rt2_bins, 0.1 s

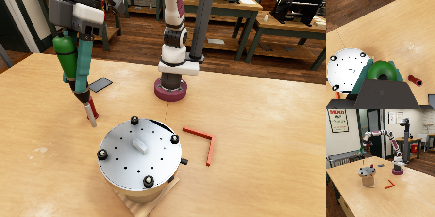R 459 -170 352, 32 -21 -92, -54 -84 0, 35. Camera 715 33 552, -72 -6 -69, -13 99 5

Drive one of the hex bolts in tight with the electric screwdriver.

0 139 136 132 128 128 141 176
